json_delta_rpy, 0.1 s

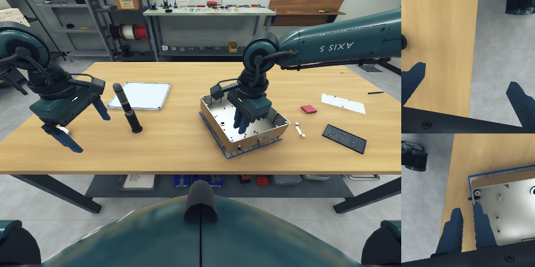R 415 -118 176, 0 0 -100, 91 42 0, 16. L 379 298 199, 0 0 -100, -99 17 0, 110. Base. Head 0 48. Camera 108 0 489, 67 0 -74, 0 -100 0

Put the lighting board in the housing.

{"right": {"position": {"x": 0.5, "y": -3.0, "z": -0.5}, "rotation": {"roll": 0.0, "pitch": 0.0, "yaw": -0.5}}}
